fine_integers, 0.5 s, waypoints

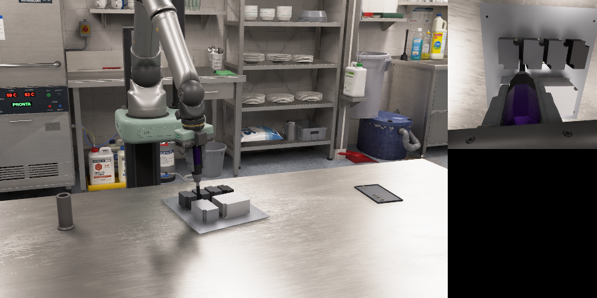R 487 69 147, -1 8 -100, -31 95 8, 30. Base. Camera 1755 -285 595, -90 31 -29, 32 95 2
48707,6918,14656,5006,-30987,-1197,3021,0,0,0

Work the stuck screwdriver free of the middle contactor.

48851,6306,14395,4977,-30807,-2014,140,1,-7,0
